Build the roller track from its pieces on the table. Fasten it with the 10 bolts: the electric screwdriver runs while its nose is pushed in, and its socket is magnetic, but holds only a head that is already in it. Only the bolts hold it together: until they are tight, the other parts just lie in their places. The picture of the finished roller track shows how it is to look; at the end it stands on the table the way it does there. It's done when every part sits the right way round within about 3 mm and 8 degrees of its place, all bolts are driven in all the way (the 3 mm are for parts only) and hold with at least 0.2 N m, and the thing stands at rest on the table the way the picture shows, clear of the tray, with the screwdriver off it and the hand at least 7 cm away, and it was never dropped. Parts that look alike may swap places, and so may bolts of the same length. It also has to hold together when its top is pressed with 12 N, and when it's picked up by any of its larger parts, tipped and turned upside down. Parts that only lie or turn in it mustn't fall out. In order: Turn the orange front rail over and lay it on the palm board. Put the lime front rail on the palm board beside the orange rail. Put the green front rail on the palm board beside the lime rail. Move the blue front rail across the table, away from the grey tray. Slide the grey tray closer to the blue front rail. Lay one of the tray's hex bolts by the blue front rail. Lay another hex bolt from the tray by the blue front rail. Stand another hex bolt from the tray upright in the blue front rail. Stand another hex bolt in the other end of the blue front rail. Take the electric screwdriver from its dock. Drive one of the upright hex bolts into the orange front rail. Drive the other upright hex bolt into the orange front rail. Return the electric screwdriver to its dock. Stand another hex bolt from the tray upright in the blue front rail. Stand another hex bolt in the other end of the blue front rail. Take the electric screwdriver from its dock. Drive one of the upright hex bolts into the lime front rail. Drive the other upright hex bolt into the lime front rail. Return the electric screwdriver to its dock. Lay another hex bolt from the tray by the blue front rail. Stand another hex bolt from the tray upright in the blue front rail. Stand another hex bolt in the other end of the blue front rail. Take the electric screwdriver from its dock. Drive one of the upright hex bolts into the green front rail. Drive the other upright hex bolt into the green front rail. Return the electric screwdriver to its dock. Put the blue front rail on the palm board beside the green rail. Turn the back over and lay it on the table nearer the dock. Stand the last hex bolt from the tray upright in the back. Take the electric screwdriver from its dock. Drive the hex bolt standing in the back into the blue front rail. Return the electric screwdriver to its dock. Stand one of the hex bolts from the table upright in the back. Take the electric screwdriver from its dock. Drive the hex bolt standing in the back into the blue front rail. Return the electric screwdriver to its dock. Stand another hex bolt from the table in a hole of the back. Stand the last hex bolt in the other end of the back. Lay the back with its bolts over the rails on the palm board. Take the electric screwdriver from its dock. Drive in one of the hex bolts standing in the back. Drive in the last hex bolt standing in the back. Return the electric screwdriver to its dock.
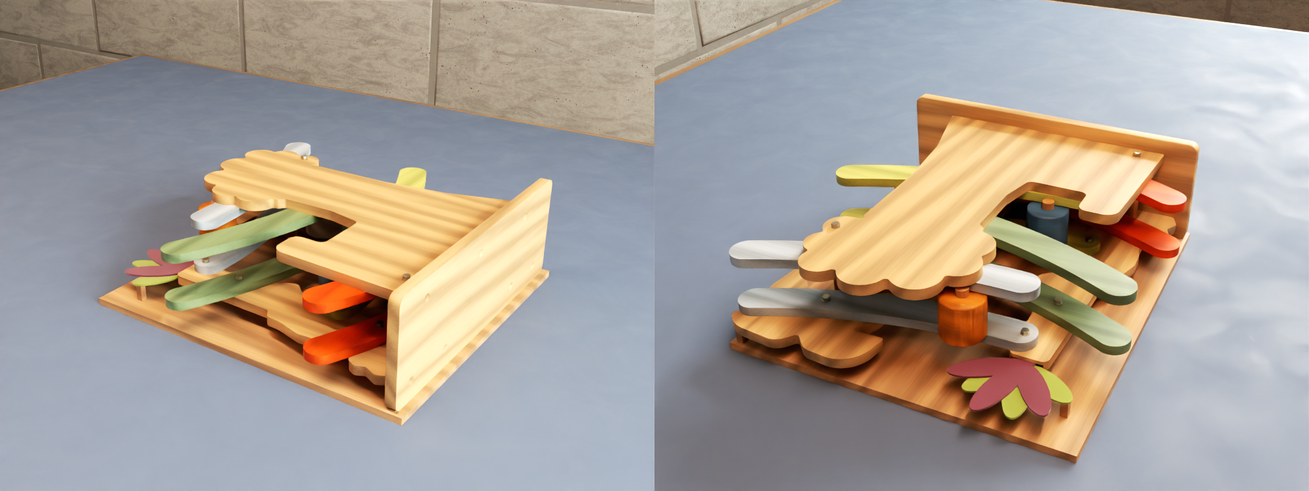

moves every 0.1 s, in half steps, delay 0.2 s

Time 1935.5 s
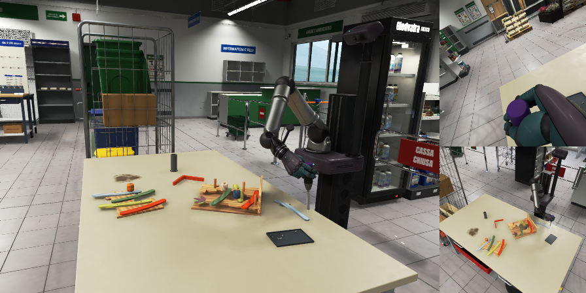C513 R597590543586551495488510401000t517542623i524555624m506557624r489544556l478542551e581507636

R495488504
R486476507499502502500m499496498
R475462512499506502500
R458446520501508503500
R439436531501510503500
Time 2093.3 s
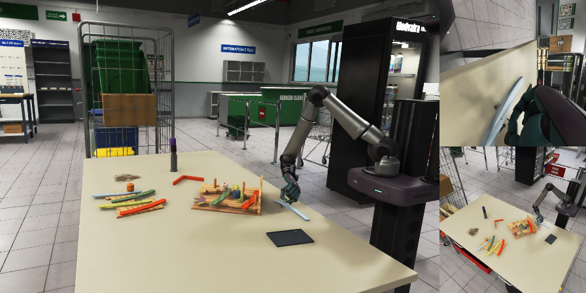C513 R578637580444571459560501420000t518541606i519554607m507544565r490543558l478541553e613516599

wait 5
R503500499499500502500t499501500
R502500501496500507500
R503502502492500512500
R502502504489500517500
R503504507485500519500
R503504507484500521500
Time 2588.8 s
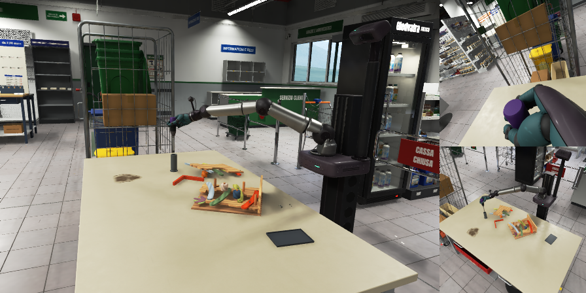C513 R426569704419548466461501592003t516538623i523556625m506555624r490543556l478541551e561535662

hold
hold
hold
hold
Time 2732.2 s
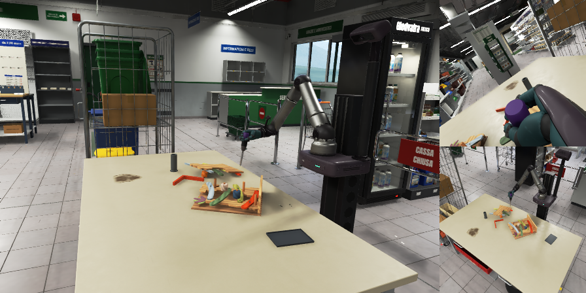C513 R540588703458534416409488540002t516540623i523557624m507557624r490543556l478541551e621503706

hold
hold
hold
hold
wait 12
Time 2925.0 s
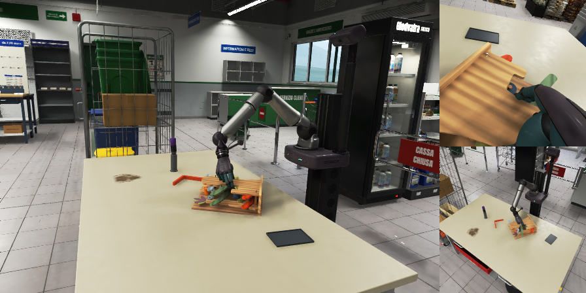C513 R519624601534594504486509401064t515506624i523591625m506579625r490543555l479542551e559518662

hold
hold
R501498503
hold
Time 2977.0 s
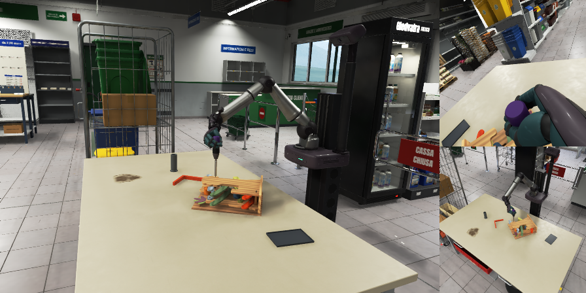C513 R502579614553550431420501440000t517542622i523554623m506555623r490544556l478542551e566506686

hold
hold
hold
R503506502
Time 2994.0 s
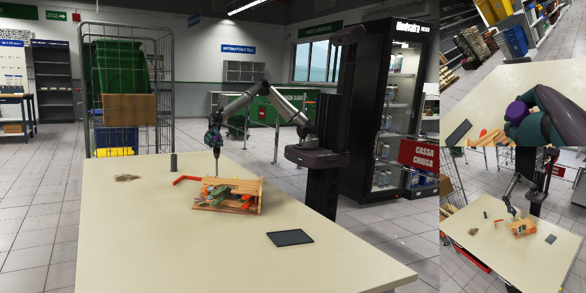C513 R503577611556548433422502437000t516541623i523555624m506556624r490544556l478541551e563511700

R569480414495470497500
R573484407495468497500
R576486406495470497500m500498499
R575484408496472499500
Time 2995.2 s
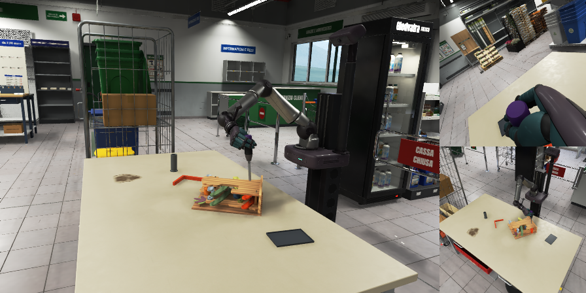C513 R542568570581546462457501410000t516541623i523555624m507556624r490544556l478541551e562511677

R528522480
R515526491
R507520497
R503514502e498504492
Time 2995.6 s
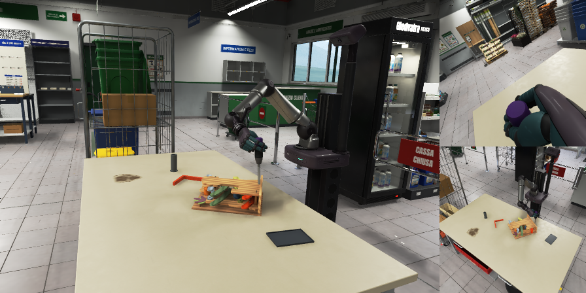C513 R549570564581548467462502408000t516541623i523555624m507556624r490544556l478541551e562511673

hold
R502500504502500501500
R502498504
Ri499497499
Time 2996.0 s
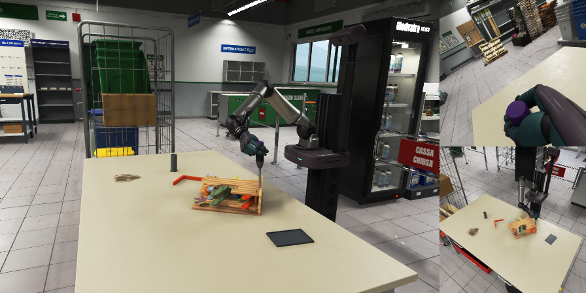C513 R550573563581548467462502408000t516541623i523555624m507556624r490544556l478541551e562512672

hold
hold
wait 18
R498502511500500507500
R493506517501500513500
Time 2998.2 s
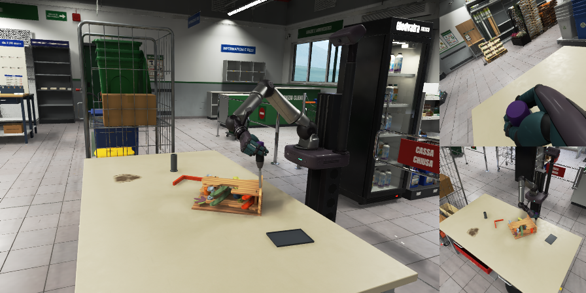C513 R550574563581549468462502408000t516541623i523555624m507556624r490544556l478541551e562511672

R492510519503500514500
R495512511
R498510506
R501506503
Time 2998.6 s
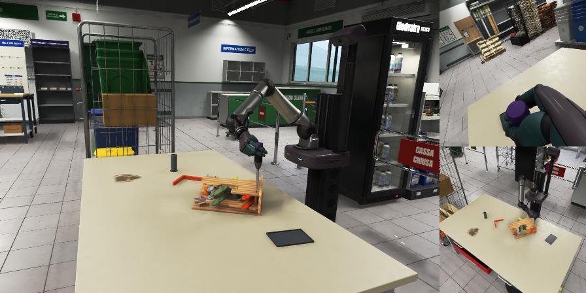C513 R549575565578554468461501408000t516541623i523555624m507556624r490544556l478541551e563510673

hold
hold
Rt500508497
hold
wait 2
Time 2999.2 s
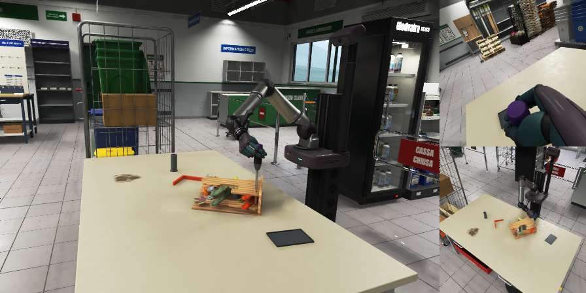C513 R549577566578554468462501408000t516541623i523555624m507556624r490544556l478541551e562511673

hold
R502498504
R502500504
R502502504
R502502501
R502502501
R502502501
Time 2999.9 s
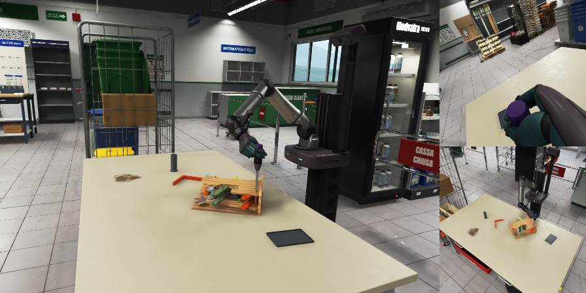C513 R549577566578554468462501408000t516541622i523555624m507556624r490544556l478541551e562511673

R501500503500500500500m499497498
hold
hold
Rt500507498
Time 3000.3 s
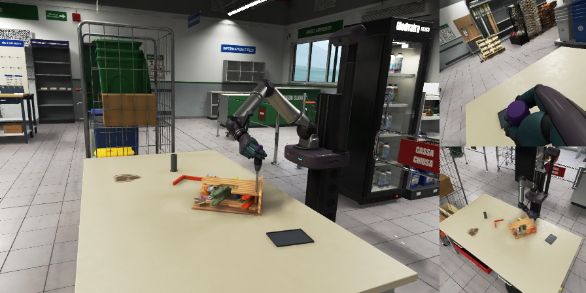C513 R549578565578554468462501408000t516541622i523555624m506556624r490544556l478541551e562511673

hold
R501498503t500512495i499495498m500495497r500499500
R501502503t501519492i498492497m500492496
R501506503t501519491
R501508503i499492497
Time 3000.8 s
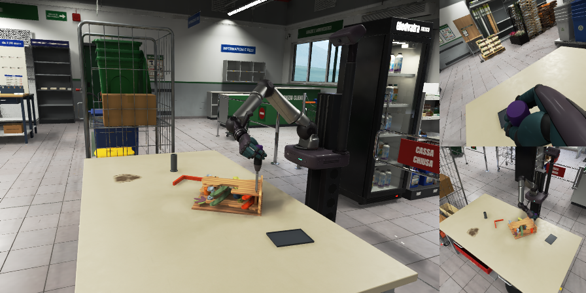C513 R549578565578554468462501408000t516542622i523555624m506555624r490544556l478541551e562511673

R503508502r500500499
R503506502t501516493i499491497
hold
hold
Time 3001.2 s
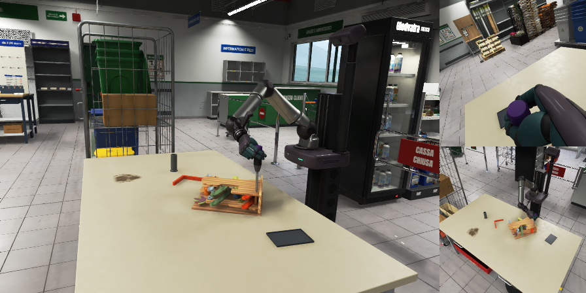C513 R549579565577555468462501408000t517543621i523554623m507554623r490544556l478541551e562512673

hold
R502504504
hold
R502506504
hold
Rt500517493
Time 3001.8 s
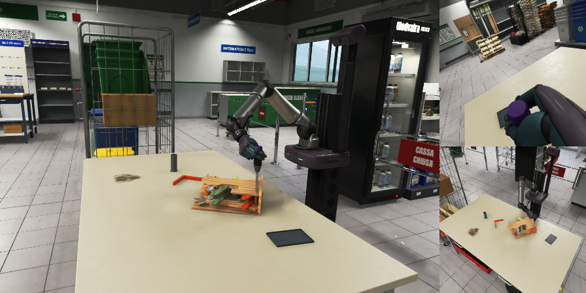C513 R549579565577555468462501408000t517543621i523554624m507554623r490544556l478541551e561512673

R503504502
hold
R503506502
Ri498492497
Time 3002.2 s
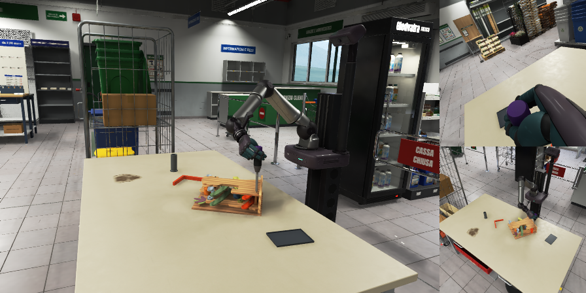C513 R549579565577555468462501408000t517543622i523554624m507554623r490544556l478541551e561512673

hold
hold
Ri499492497
hold
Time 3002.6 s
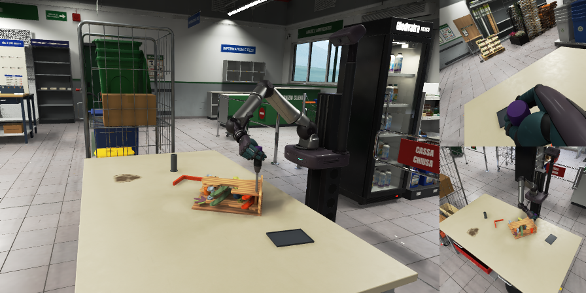C513 R549580565577555468462501408000t516543622i522554624m507554623r490544556l478541551e561512673

R503506502
hold
hold
Rm499493496
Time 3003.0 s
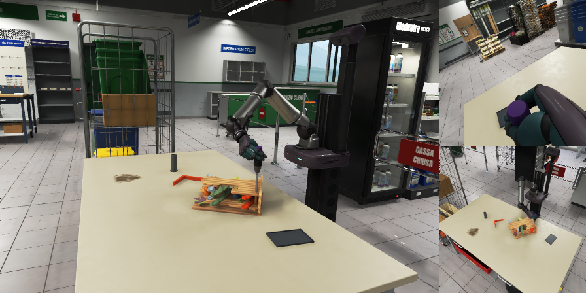C513 R549580565577555468462501408000t517543622i523554623m507554623r490544556l478541551e561512673

hold
hold
R502506504
hold
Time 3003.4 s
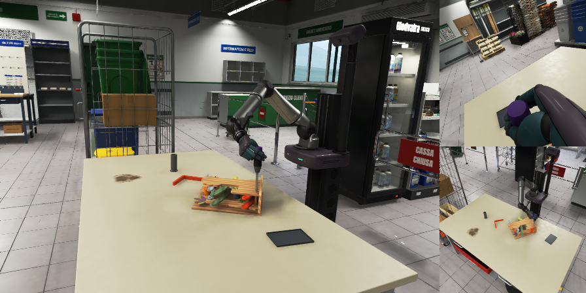C513 R549580565577555468462501408000t517543622i523554623m507554623r490544556l478541551e561512673

hold
hold
hold
hold
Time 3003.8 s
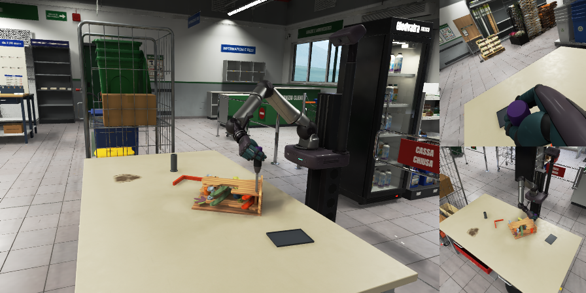C513 R548580565577555468462501408000t517543622i523554623m507554623r490544556l478541551e561512673

hold
R503506502t500517493
hold
hold
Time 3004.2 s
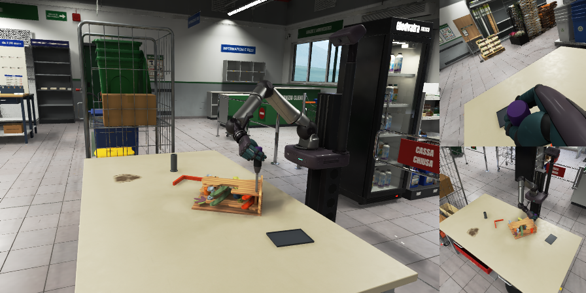C513 R548580565577555468462501408000t517543622i523554623m507554623r490544556l478541551e561512673

hold
hold
hold
hold
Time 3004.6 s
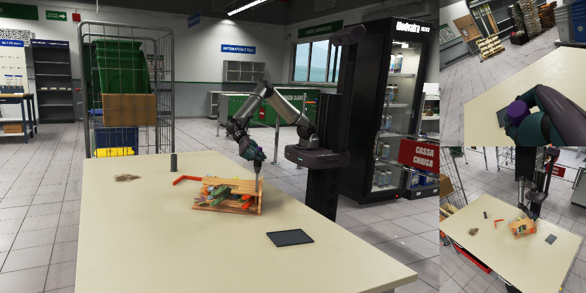C513 R549580565577555468462501408000t516543622i523554623m507554623r490544556l478541551e561513673

hold
R502506504
hold
hold
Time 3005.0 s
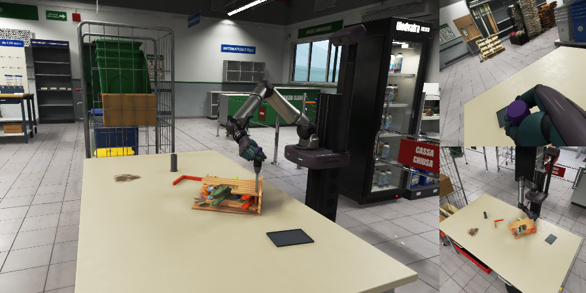C513 R549580565577555468462501408000t516543622i523554623m507554623r490544556l478541551e561513673

hold
hold
Ri499493498
hold
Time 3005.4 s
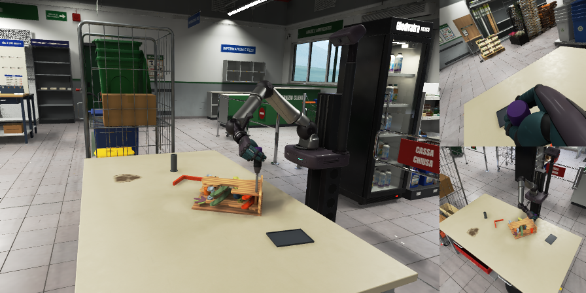C513 R548581565577555468462501408000t516543622i523554623m507554623r490544556l478541551e561513673

hold
R503506502i498492497
hold
hold
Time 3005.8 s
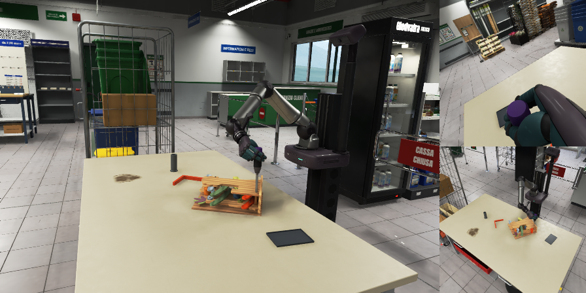C513 R548581565577555468462501408000t516543622i523554624m507554623r490544556l478541551e561513673

hold
hold
hold
hold
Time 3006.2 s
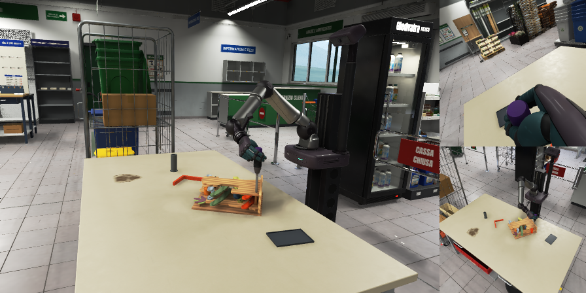C513 R549581565577555468462501408000t516543622i523554624m507554623r490544556l478541551e561513672

hold
Rt499516493
R502506504
hold
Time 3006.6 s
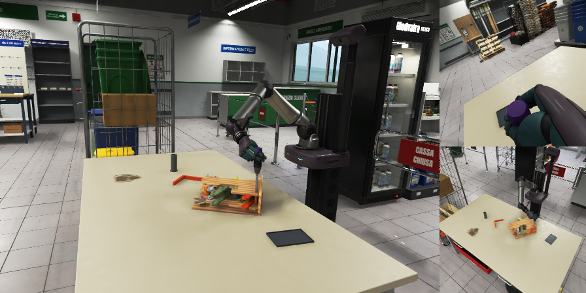C513 R549581565577555468462501408000t516543622i523554624m507554623r490544556l478541551e561513672

Rt500517493
hold
hold
hold
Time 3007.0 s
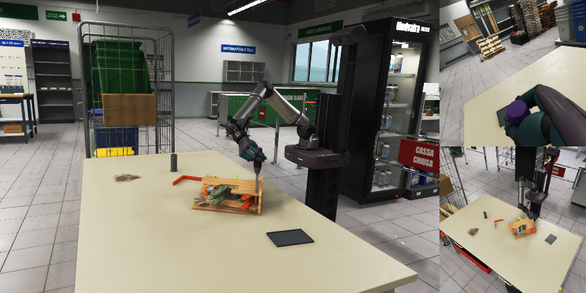C513 R549581565578555468462501408000t516542622i523554624m507554623r490544556l478541551e561513672

hold
Rt499515494i499493498m499494497
R502502504t499512495i499495498m499496497
R502500504t498510497i499496499m499496498
R502496504t498509497m499497498
R503494502t498508497i499497499
R502492504t498508497m500497498
R502490504t498507498
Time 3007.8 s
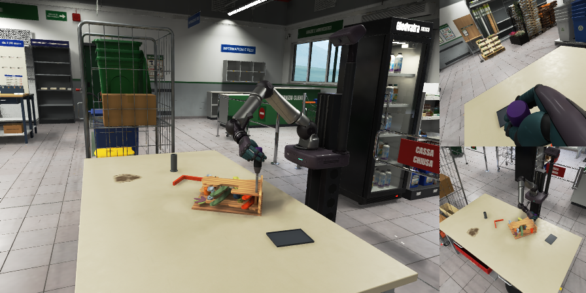C513 R549580565578554468462501408000t516541622i523555624m506555624r490544556l478541551e561513673

R501486503i500497499
R501484503t498507498m500497499
R501482503t499508497
R502488504
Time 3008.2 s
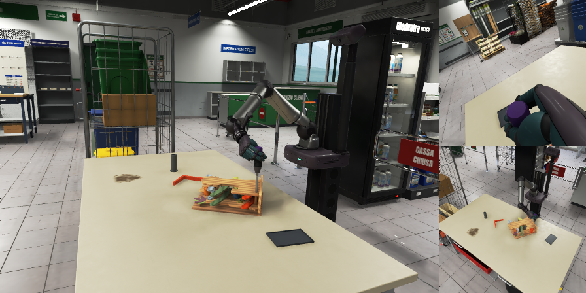C513 R549579565578554468462501408000t515540623i523555624m507555624r490544556l478541551e562512673

Rm499498498
hold
Rt499507498
hold
Rt500507498
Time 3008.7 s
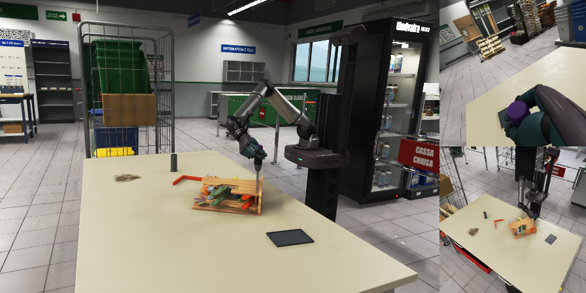C513 R549578566578554468462501408000t515541623i523555624m506556624r490544556l478541551e562511673

Ri499498499
hold
hold
hold
hold
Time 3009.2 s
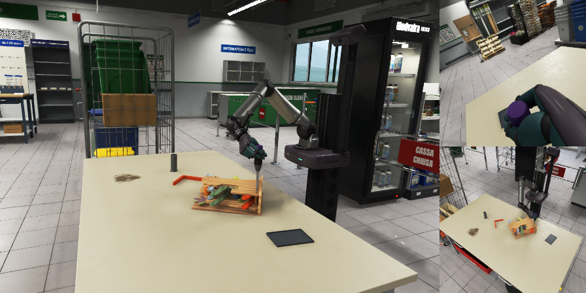C513 R549578566578554468462501408000t516541623i523556624m506556624r490544556l478541551e562511673

hold
hold
Ri500498500
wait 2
Ri500496499
hold
Ri499496499
Ri499497499
hold
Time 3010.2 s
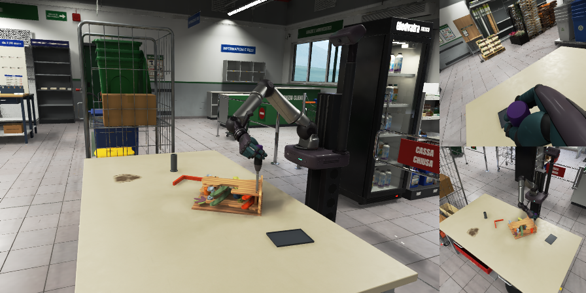C513 R549578566578554468462501408000t516541623i523555624m506556624r490544556l478541551e562511673

hold
hold
hold
hold
Rm500497499
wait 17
Rt501508498
Rt501508497
hold
Rt500508497
Ri499496499
hold
